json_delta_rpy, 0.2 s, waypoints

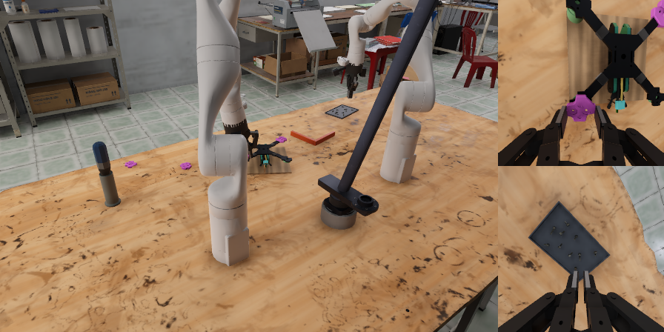R 563 -636 849, 0 1 -100, 84 -55 0, 7. L 359 101 841, 6 -24 -97, -52 -84 17, 41. Camera -542 664 1433, 72 -47 -52, -55 -84 0

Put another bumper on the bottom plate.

{"right": {"position": {"x": 0.6, "y": 0.5, "z": 0.6}, "grip": 0.10}, "left": {"position": {"x": 1.7, "y": -1.1, "z": -10.0}, "rotation": {"roll": 0.0, "pitch": 0.1, "yaw": 0.2}, "grip": 0.36}}
